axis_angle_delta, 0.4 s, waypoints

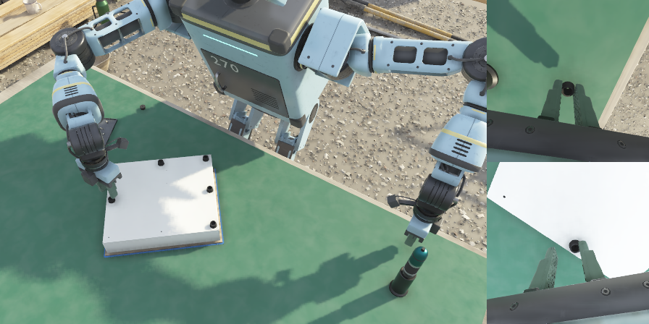R 542 -158 854, -1 0 -100, -1 100 0, 32. L 183 606 800, 0 0 -100, -100 0 0, 18. Base. Camera 937 558 1819, -54 -36 -76, -55 83 0

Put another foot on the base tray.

right position: -6.5 -11.6 1.3; rotation: -0.19 0.71 0.68 17.8; gripper: 3.6
left position: 6.8 -11.0 5.6; rotation: 0.57 0.56 0.60 0.1; gripper: 0.0
base: 0.0 0.0 0.0
